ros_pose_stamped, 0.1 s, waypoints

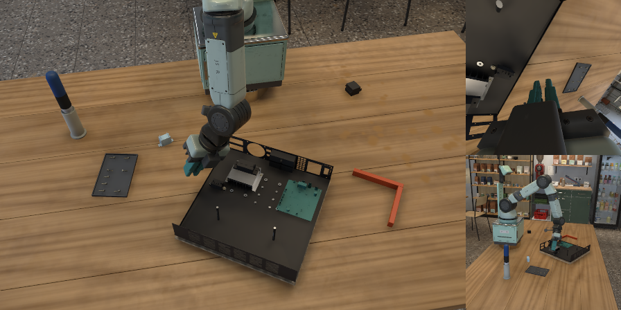R 407 -188 88, -11 -44 -89, 26 -88 41, 11. Camera 1050 -164 892, -64 8 -76, 15 99 -2
pose: {position: {x: 0.4071, y: -0.1884, z: 0.0880}, orientation: {x: 0.965, y: 0.114, z: -0.084, w: 0.221}}
gripper: {position: 0.0112}

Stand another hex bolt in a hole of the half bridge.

pose: {position: {x: 0.3953, y: -0.2394, z: 0.0865}, orientation: {x: 0.955, y: -0.098, z: -0.043, w: 0.276}}
